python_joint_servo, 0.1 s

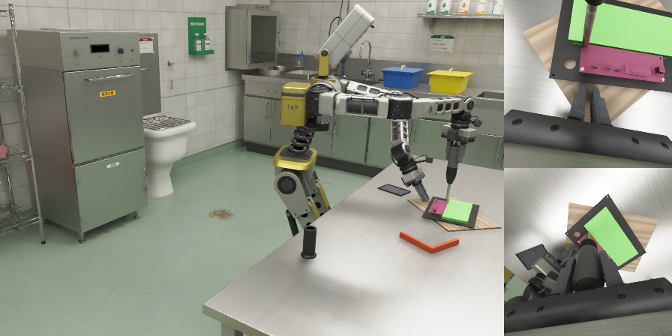R joints 91 17 -91 58 -89 90 -8, 572 -117 959, 0 0 -100, 75 -67 0, 37. L joints 83 -7 -124 76 -133 49 93, 491 -111 781, 54 -20 -82, -34 -94 0, 10. Torso joints 404. Base. Camera 254 -1911 1443, -25 92 -31, 96 27 2
right.servo_j([1.595, 0.295, -1.584, 1.004, -1.547, 1.578, -0.132])
right.gripper.move(0.037)
left.servo_j([1.447, -0.127, -2.162, 1.333, -2.328, 0.860, 1.621])
left.gripper.move(0.010)
torso.move(0.404)
base.move(0.000, 0.000, 0.000)

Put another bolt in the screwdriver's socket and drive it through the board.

right.servo_j([1.589, 0.295, -1.586, 1.002, -1.548, 1.573, -0.134])
right.gripper.move(0.028)
left.servo_j([1.445, -0.127, -2.163, 1.330, -2.321, 0.857, 1.615])
